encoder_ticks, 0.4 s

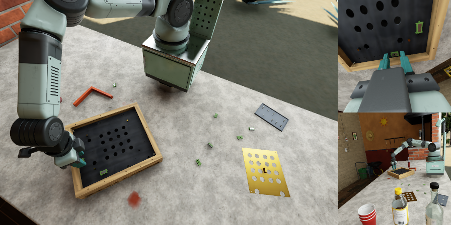R joints 30 73 45 74 -55 56 -117, 589 -92 78, 1 0 -100, 60 80 1, 32. Camera 604 231 644, -51 -19 -84, -44 89 6
2391,2873,2565,2891,1420,2682,717,32

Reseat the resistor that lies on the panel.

2388,2884,2560,2883,1417,2677,716,32
